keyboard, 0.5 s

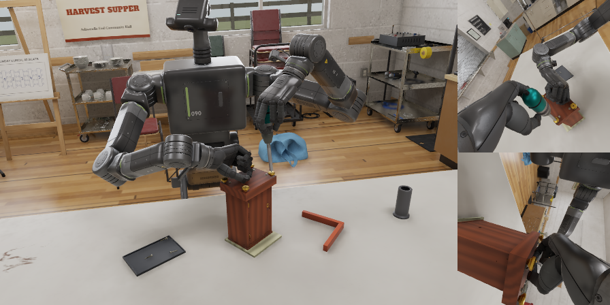R 41 456 871, 83 50 -26, 29 0 96, 0, tips 17 37 106, 18 57 108, 6 44 74, -10 40 66, -22 39 59. L 95 320 887, -4 100 -2, 79 5 62, 20, tips 15 -32 122, 24 -69 125, 6 -65 123, -10 -40 63, -21 -40 56. Base. Camera 654, -2 40 92, 100 5 0

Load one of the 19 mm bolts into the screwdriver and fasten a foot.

L> x20 thumb 2 -12 -4 index -2 11 -3 middle -1 9 -2 ring 0 0 -4 little -1 0 -3
